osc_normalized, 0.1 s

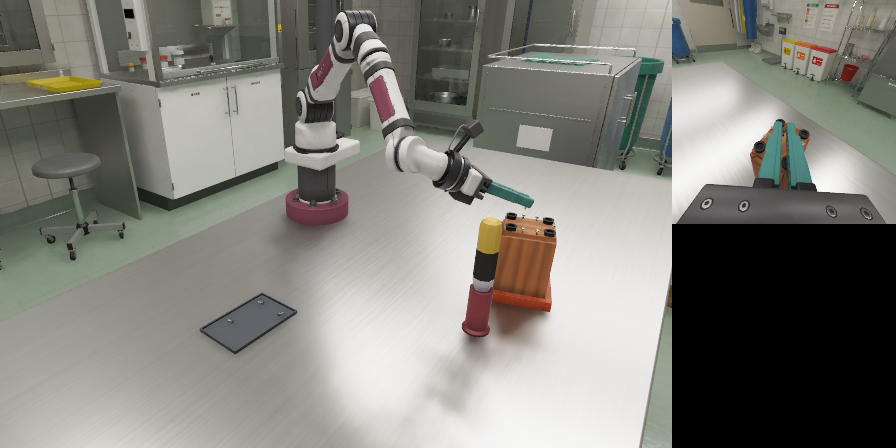R 549 -87 198, 68 63 -39, 68 -73 0, 6. Camera 745 -935 530, -53 73 -43, 81 59 0

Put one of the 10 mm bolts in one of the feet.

[0.054, 0.067, -0.013, 0.032, -0.039, -0.072, 1.00]
